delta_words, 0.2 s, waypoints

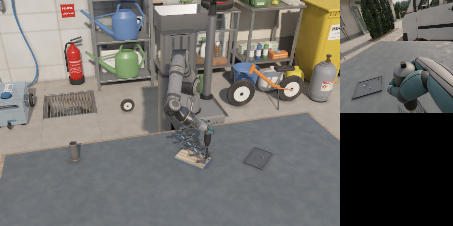R 209 897 1342, 71 57 41, 45 9 -89, 0, tips 13 32 102, 16 41 102, 5 39 101. Base. Camera 1843, 1 52 86, 100 -1 0

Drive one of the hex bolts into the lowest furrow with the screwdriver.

R down 3 tipaway 0t501516494i500492496m499494497 B500500500
